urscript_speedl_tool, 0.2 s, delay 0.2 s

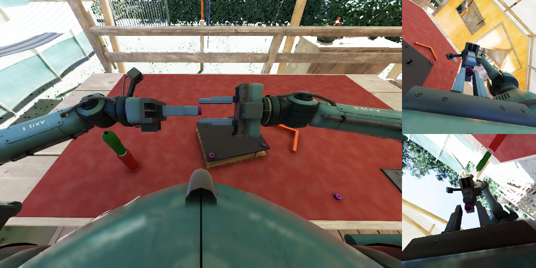R 7 198 234, -100 0 0, 0 75 -66, 32. L -19 198 234, 100 0 0, 0 -66 -75, 18. Base. Head 0 50. Camera 490, 0 77 64, 100 0 0

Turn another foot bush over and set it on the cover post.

speedl(in_tool([0.000, 0.000, 0.000, 0.00, 0.00, 0.00]), a=5) # right
rq_move(254) # right
speedl(in_tool([0.000, 0.000, 0.000, 0.00, 0.00, 0.00]), a=5) # left
rq_move(255) # left
set_base([0.000, 0.000, 0.00])
set_head([0.00, 0.00])
